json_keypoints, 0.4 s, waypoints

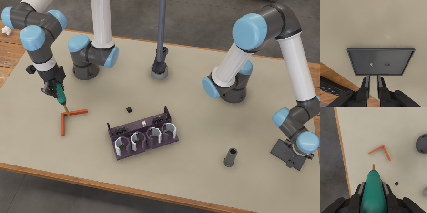R 469 -326 1096, -1 2 -100, -100 8 1, 36. L 397 714 820, -39 21 -90, -47 -88 0, 15. Camera 1122 217 2011, -58 -11 -81, -19 98 0
{"right": {"points": [469.7, -328.4, 1215.6, 496.7, -328.2, 1095.4, 441.2, -323.8, 1095.8]}, "left": {"points": [443.2, 689.0, 927.7, 388.8, 698.7, 819.7, 405.2, 729.6, 819.9]}}

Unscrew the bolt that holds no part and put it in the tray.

{"right": {"points": [469.4, -328.7, 1216.9, 491.9, -328.2, 1096.8, 445.7, -324.4, 1097.1]}, "left": {"points": [354.4, 717.7, 966.0, 347.5, 704.8, 845.9, 361.7, 731.7, 846.1]}}
